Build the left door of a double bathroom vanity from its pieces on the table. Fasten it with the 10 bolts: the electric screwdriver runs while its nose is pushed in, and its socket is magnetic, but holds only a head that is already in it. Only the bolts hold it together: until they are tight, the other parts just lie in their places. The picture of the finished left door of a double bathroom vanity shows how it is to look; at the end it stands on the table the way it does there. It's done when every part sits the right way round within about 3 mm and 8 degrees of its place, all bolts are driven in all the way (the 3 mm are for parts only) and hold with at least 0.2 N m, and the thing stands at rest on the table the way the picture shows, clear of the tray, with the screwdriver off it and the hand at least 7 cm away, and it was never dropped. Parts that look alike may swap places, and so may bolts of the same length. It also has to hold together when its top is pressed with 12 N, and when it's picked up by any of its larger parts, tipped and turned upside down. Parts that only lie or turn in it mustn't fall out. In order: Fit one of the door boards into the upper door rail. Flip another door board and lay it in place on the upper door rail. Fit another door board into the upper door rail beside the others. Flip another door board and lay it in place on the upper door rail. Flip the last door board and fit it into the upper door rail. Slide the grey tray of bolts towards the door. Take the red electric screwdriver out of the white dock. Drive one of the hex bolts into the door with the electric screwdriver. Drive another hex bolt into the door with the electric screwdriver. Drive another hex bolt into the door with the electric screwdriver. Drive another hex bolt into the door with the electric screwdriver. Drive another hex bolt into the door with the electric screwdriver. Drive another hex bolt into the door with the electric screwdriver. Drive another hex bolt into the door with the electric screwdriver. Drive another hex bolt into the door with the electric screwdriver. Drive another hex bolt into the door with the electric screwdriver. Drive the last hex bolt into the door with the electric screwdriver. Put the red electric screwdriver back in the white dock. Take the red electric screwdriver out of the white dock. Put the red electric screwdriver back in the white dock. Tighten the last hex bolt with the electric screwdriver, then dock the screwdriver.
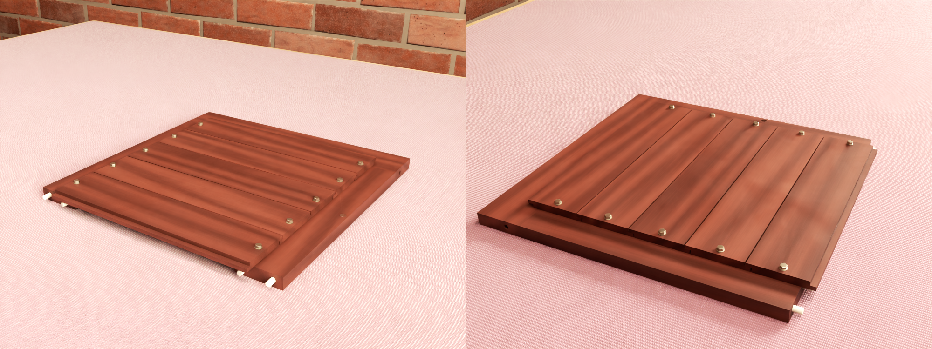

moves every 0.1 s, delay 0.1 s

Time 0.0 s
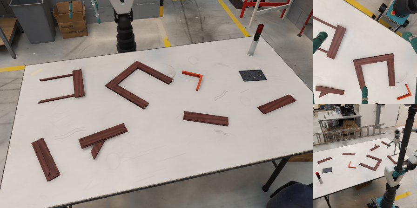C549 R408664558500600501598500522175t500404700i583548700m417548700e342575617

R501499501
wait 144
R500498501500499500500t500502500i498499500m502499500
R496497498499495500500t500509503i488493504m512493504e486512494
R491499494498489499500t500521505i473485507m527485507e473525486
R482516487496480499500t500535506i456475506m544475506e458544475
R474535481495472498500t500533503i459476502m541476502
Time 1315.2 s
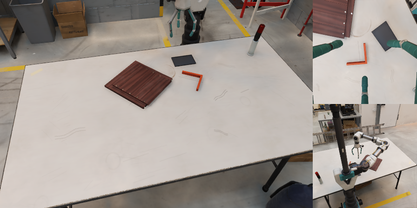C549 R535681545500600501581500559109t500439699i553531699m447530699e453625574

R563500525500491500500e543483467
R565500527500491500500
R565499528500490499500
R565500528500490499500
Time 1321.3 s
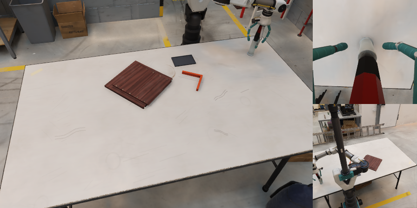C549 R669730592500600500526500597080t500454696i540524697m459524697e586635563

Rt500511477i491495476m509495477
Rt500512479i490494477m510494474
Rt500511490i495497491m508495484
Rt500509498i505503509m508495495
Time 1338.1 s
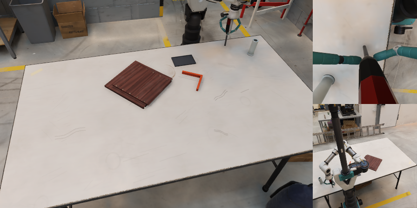C549 R627735617500600499525501597020t500488666i521512666m489506665e573628555

hold
Ri487492494m514493491
hold
hold
hold
hold
hold
hold
Ri488492494
hold
hold
hold
hold
hold
hold
hold
Rm515493490
Ri488493495
hold
hold
hold
hold
hold
hold
hold
Rm515494490
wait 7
Rm515493489
hold
hold
hold
hold
hold
Ri489493496
hold
hold
R500499501
R498490500
R495478498
R488466494i488493495m515493489
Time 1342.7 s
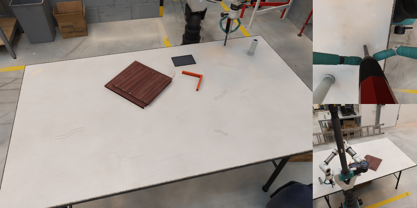C549 R627734617500600499525501597019t500489665i521511667m490507665e572628555

R480461488
R466469481501498501500
R455481472500496501500
R446492466501495501500
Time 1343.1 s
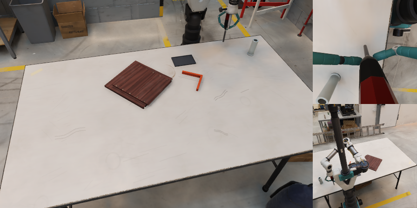C549 R618723611500600500524500597019t500489665i521511667m490507665e559621550

R442496463500495501500i487493495
R441498463500495501500
R441498463500495502500e421497487
R442498464500495502500
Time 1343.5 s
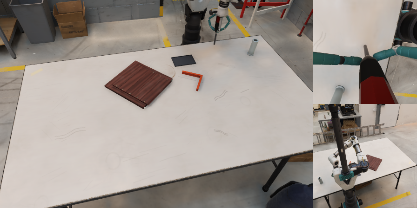C549 R601722601500600500519500598018t500489665i521511667m490506665e541620545

R443498465500495502500
R443500465500495502500
R442500464500495502500
R443499463500495502500
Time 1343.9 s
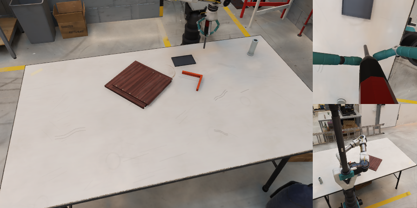C549 R579722588498600501513499599018t500489665i521511667m490506665e507621545

R442498464500495501500
R443497464500495501500
R442497464500495501500
R442497464500495502500
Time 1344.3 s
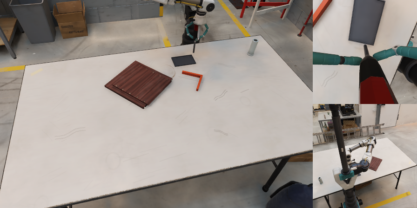C549 R562722578498600501508499600018t500489665i521511667m490506665e486623551

R441498464500495502500
R441498464500495502500
R442498464500495502500i487494494
R442498463499495502500
